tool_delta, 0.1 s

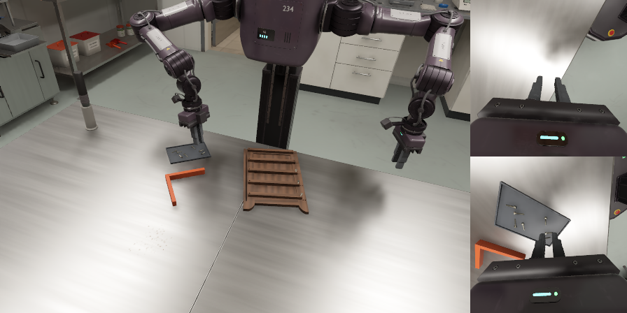R -105 684 997, 14 98 -13, 60 2 80, 13. L 557 642 850, 0 100 -1, 3 1 100, 24. Base. Camera 1490, 3 60 80, 100 -4 0

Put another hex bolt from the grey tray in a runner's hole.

R511497500499503511500 L500500500 B500500500
